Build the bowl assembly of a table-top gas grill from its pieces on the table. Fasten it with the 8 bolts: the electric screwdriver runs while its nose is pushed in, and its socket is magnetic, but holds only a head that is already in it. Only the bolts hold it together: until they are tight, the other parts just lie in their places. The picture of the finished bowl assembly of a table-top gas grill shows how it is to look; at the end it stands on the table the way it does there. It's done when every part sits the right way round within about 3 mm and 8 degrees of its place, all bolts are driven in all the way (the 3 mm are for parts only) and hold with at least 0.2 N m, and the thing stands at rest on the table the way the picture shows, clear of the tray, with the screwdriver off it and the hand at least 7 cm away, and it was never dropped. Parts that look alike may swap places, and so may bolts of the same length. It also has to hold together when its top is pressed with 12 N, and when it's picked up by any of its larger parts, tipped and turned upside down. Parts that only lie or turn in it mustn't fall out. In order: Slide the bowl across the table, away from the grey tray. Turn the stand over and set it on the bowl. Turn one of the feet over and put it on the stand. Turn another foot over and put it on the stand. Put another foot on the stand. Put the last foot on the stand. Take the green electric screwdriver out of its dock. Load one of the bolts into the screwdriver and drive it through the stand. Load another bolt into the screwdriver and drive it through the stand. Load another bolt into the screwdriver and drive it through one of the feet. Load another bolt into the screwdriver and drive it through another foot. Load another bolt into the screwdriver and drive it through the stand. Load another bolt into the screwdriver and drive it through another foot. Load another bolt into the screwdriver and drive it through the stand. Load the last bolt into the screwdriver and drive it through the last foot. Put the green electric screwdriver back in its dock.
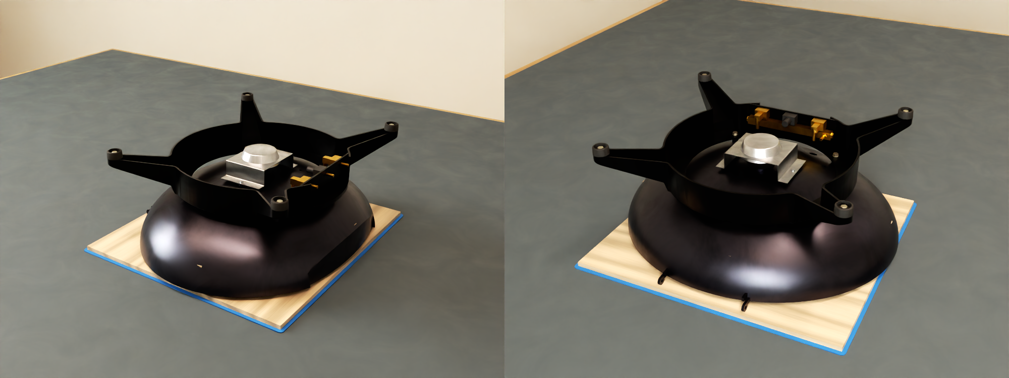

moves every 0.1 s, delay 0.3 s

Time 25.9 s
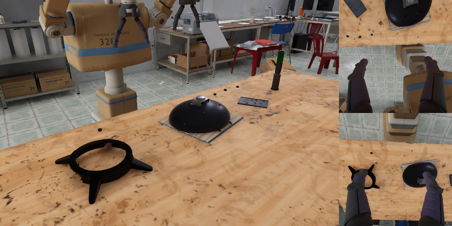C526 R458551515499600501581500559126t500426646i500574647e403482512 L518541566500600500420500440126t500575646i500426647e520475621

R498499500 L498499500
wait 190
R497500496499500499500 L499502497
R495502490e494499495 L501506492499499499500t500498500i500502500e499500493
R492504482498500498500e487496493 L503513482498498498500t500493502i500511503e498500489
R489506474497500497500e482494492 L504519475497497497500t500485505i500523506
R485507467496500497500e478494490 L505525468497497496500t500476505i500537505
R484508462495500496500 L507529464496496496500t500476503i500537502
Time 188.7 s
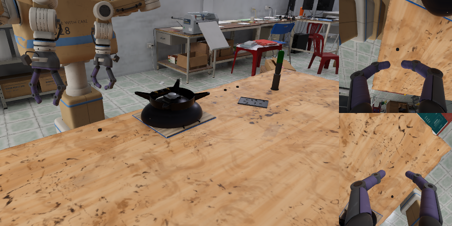C526 R397579428492597478405500532046t500469646i500531647e353490450 L423595496491599485584500447022t500520630i500481631e471510534

B499483496
hold
hold
hold
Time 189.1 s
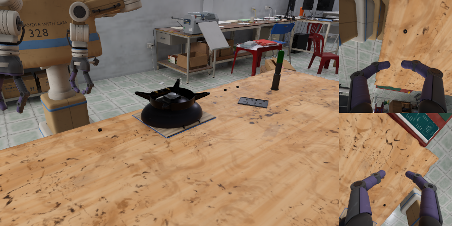C526 R378579417492597479406500535046t500469646i500531647e336490441 L406595484491599486583499444022t500520630i500481631e456510521

hold
hold
hold
hold
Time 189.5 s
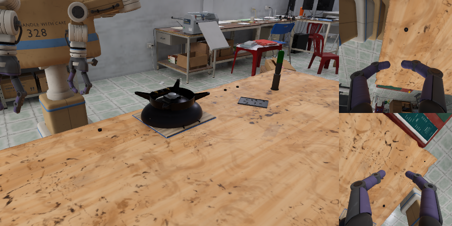C526 R377579417492597479406500535046t500469646i500531647e334490440 L406595484490598485583500444022t500520630i500481631e455510520

hold
hold
hold
hold
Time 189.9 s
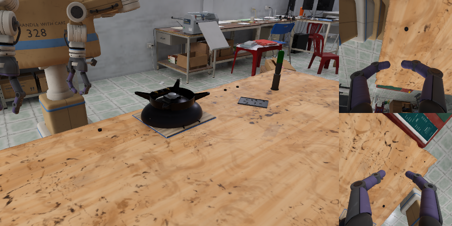C526 R377579416492597479406500535046t500469646i500531647e334491440 L405595484491599486583500444022t500520630i500481631e454510520

R500500502 L500500501
R500505502e501514497 L500505501e502516500
R500514502e500528494 L500514502e504532499
R499522501e500539492 L500522502e504541499
R499525501e500541493 L500525501e502542499
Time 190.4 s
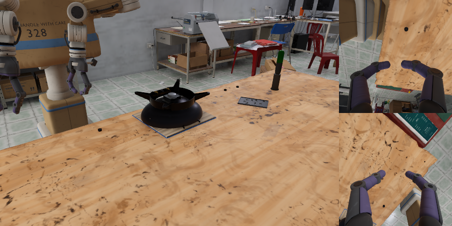C526 R377579417492597479406500535046t500469646i500531647e334491440 L405596484491599486583500444022t500520630i500481631e455510520

R499523501e501535496 L500523501e502538499
R499517502 L500518501e501532499
R500509502 L500509502e501522499
hold
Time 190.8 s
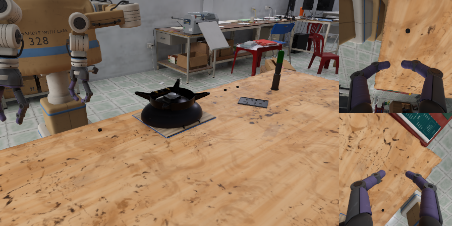C526 R377589416492597479406500535046t500469646i500531647e333504437 L405605484490599486583500444022t500520630i500481631e456525520

hold
hold
hold
hold
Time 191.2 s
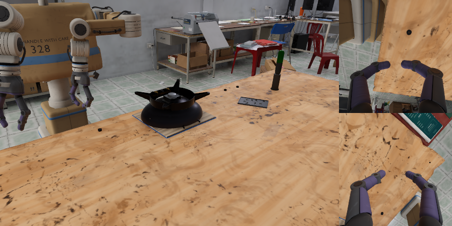C526 R377593416492597479406500535046t500469646i500531647e332511437 L405609484491599486583500444022t500520630i500481631e456534519

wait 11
L500500501
R500497502499498500500e501496502 L502501501501499500500
R500496503499494500500 L506504502502498499500e501496501
R499494503498489500500e496489503 L511508503503496498500e501493501
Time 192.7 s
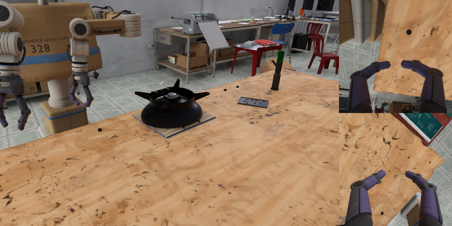C526 R377593416492597479406500535046t500469646i500531647e333511437 L405609484491599486583500444022t500520630i500481631e456534519

R499492503498486500500e494485505 L516511503505494497500e501492501
R499491504497482500500e492481507 L521514503506492497500e501491501
R500489505497478499500e491479507 L525516502507492497500e499490500
R500489505497477500500 L523518502506493497500e498493499
